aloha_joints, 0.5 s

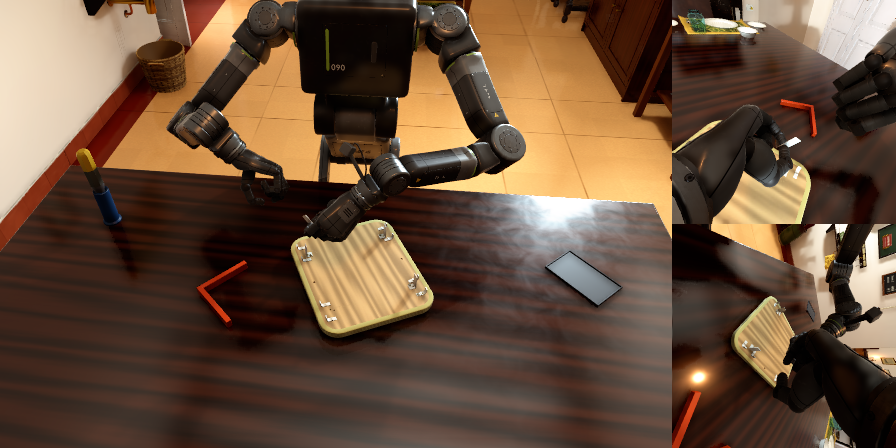R joints 41 37 -25 106 85 -91 -83, 452 -159 188, 43 16 -89, -45 89 -6, 5, tips 17 32 107, 18 62 108, 6 44 74, -10 40 66, -21 39 59. L joints 53 27 -64 98 63 -46 54, 461 -67 140, -29 -64 -71, -93 35 6, 0, tips 17 -38 106, 19 -51 108, 6 -45 63, -10 -43 56, -22 -42 51. Torso joints 303. Base. Camera 1298 92 943, -73 -9 -68, -11 99 -1
[0.920, 0.478, -1.123, 1.706, 1.100, -0.800, 0.940, 0.00, 0.017, -0.038, 0.106, 0.019, -0.051, 0.108, 0.006, -0.045, 0.063, -0.010, -0.043, 0.056, -0.022, -0.042, 0.051, 0.708, 0.642, -0.428, 1.844, 1.477, -1.595, -1.445, 0.06, 0.017, 0.032, 0.107, 0.018, 0.062, 0.108, 0.006, 0.044, 0.074, -0.010, 0.040, 0.066, -0.021, 0.039, 0.059, 0.303, 0.000, 0.000, 0.000]

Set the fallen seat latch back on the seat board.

[0.919, 0.478, -1.123, 1.708, 1.099, -0.801, 0.942, 0.00, 0.018, -0.043, 0.104, 0.020, -0.045, 0.104, 0.006, -0.045, 0.063, -0.010, -0.043, 0.056, -0.021, -0.041, 0.051, 0.729, 0.553, -0.407, 1.644, 1.710, -1.682, -1.783, 0.05, 0.017, 0.032, 0.106, 0.018, 0.061, 0.108, 0.006, 0.044, 0.074, -0.010, 0.040, 0.066, -0.021, 0.039, 0.059, 0.303, 0.000, 0.000, 0.000]
